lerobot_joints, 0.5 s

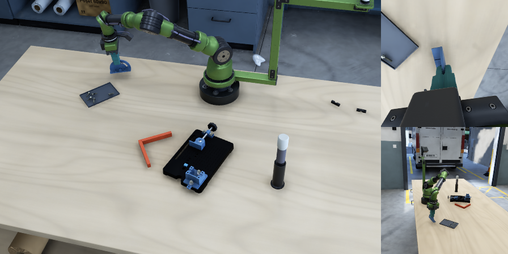R joints 54 52 -60 88 20 80 -72, -27 -469 79, -7 4 -100, -95 -31 5, 4. Camera 1487 334 1287, -68 -22 -70, -26 97 -5
{"j1.pos": 53.9, "j2.pos": 51.9, "j3.pos": -59.8, "j4.pos": 88.2, "j5.pos": 20.0, "j6.pos": 80.0, "j7.pos": -71.8, "grip.pos": 5}

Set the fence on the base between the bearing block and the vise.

{"j1.pos": 44.4, "j2.pos": 47.2, "j3.pos": -55.0, "j4.pos": 92.9, "j5.pos": 4.6, "j6.pos": 77.9, "j7.pos": -87.5, "grip.pos": 0}
